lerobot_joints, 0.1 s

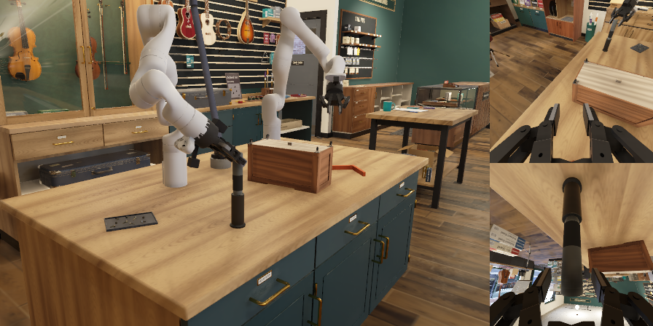R joints -46 43 -1 83 -43 83 -47, 519 -494 210, 26 72 -65, -94 34 -1, 60. L joints 0 11 26 125 -70 65 -51, 464 223 290, 40 -70 -59, -87 -50 0, 36. Camera 1226 -1304 464, -62 75 -24, 77 64 1
{"right_j1.pos": -46.4, "right_j2.pos": 42.8, "right_j3.pos": -1.1, "right_j4.pos": 83.4, "right_j5.pos": -43.4, "right_j6.pos": 83.1, "right_j7.pos": -47.1, "right_grip.pos": 70, "left_j1.pos": 0.3, "left_j2.pos": 11.5, "left_j3.pos": 25.6, "left_j4.pos": 125.5, "left_j5.pos": -70.0, "left_j6.pos": 65.0, "left_j7.pos": -50.7, "left_grip.pos": 42}

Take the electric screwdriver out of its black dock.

{"right_j1.pos": -46.3, "right_j2.pos": 42.8, "right_j3.pos": -1.1, "right_j4.pos": 83.6, "right_j5.pos": -43.4, "right_j6.pos": 82.9, "right_j7.pos": -47.1, "right_grip.pos": 70, "left_j1.pos": 0.3, "left_j2.pos": 11.5, "left_j3.pos": 25.6, "left_j4.pos": 125.5, "left_j5.pos": -70.0, "left_j6.pos": 65.0, "left_j7.pos": -50.7, "left_grip.pos": 42}
